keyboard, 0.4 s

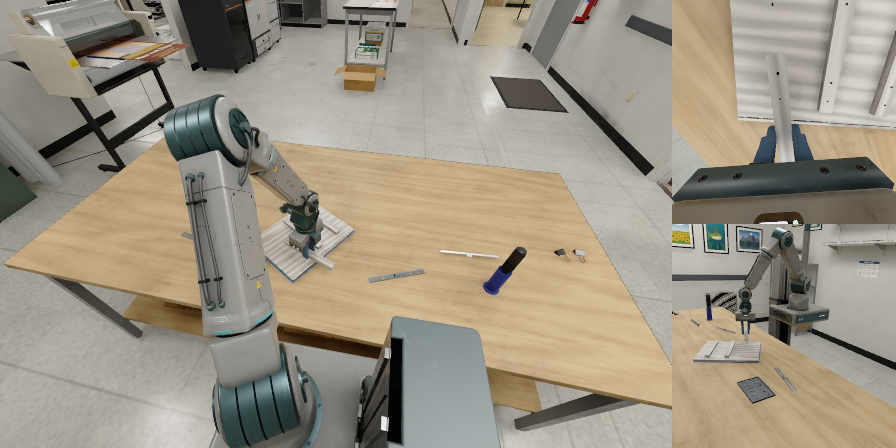R -90 711 542, 0 100 0, 57 0 82, 21. Base. Head -80 47. Camera 788, 0 73 68, 100 0 0

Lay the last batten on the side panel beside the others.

> a72 r1 w39 e6 x21
